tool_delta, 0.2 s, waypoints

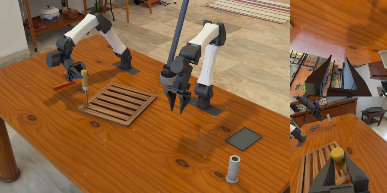R -308 837 1521, 61 40 -68, -74 0 -67, 31. L 124 878 1275, -31 81 -49, 85 0 -53, 40. Camera 1026, -1 54 84, 100 2 0

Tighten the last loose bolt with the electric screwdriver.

R500500500500500500490 L500500500500500500500
